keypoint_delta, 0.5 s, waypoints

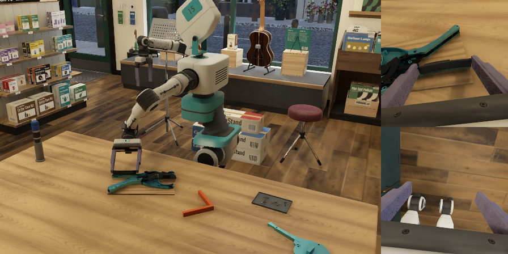R -287 619 2301, 0 100 0, 45 0 89, 128. L -297 831 1520, 2 48 -88, -100 2 -1, 106. Base. Camera 868, 0 37 93, 100 -1 0

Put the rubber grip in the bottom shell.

R500500500 L500500498509498500490499500
